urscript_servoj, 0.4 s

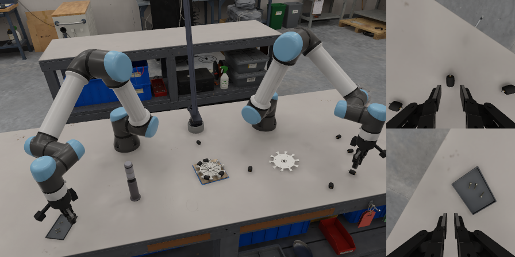R joints -33 22 102 121 90 21, 611 -624 89, -5 3 -100, -82 -58 2, 13. L joints -39 20 109 129 90 -9, 573 657 77, 0 -1 -100, 50 -87 1, 36. Camera 1388 -263 958, -82 14 -56, 20 98 -4
servoj([-0.5839, 0.3903, 1.7799, 2.1131, 1.5736, 0.3741]) # right
rq_move(215) # right
servoj([-0.6761, 0.3412, 1.9081, 2.2482, 1.5672, -0.1568]) # left
rq_move(148) # left

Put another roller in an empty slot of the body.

servoj([-0.6976, 0.4405, 1.7309, 2.1630, 1.5723, 0.1137]) # right
servoj([-0.6755, 0.3414, 1.9085, 2.2494, 1.5683, -0.1566]) # left
